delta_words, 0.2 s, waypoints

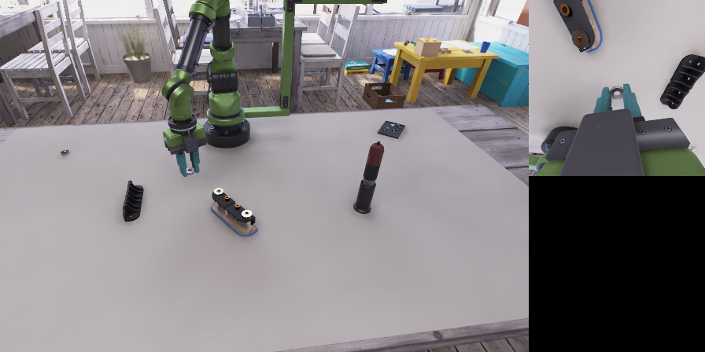R -198 516 725, 0 100 0, -84 0 -55, 24. Camera 604, 1 60 80, 100 -1 0

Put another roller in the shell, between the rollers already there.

R right 42 down 1 near 35 ccw 3 close 24
